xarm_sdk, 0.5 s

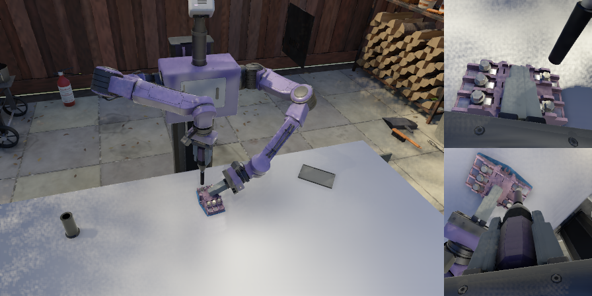R 456 -87 196, 1 -1 -100, -68 -74 0, 34. L 493 -60 50, 4 -91 -41, -100 -5 0, 0. Base. Camera 1320 -309 958, -74 25 -62, 29 96 4
right.set_servo_cartesian([456.0, -87.3, 196.1, 180.0, -0.6, -42.6])
right.set_gripper_position(307)
left.set_servo_cartesian([492.7, -59.5, 50.3, 179.6, -65.9, -86.8])
left.set_gripper_position(0)
base.move(0.0, 0.0, 0.0)

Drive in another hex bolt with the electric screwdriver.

right.set_servo_cartesian([510.8, -83.6, 211.2, 179.8, -0.4, -48.2])
right.set_gripper_position(0)
left.set_servo_cartesian([493.0, -59.7, 50.0, 179.6, -65.8, -86.8])
